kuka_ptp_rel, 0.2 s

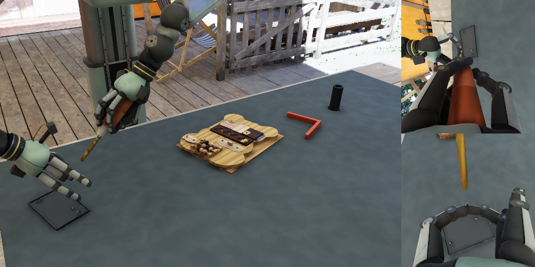R joints 53 50 -71 50 -72 35 83, 525 -344 103, 0 71 -70, 100 0 0, 0, tips 0 -8 128, 23 87 141, 0 6 130, -23 77 145. L joints 77 4 -99 76 -39 3 70, 522 -227 206, 0 -64 -77, 0 77 -64, 27, tips 0 15 144, 23 0 146, 0 -30 147, -23 -1 146. Torso joints 846. Base. Camera 1332 -454 644, -74 45 -50, 52 85 0

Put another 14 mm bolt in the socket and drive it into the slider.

R: PTP_REL {A1 -0.01, A2 -0.07, A3 -0.06, A4 -0.13, A5 0.03, A6 0.04, A7 -0.07}
R: GRIP(0.2)
L: PTP_REL {A1 -0.20, A2 -2.45, A3 -1.63, A4 -2.84, A5 1.53, A6 0.72, A7 0.27}
L: GRIP(12.0)
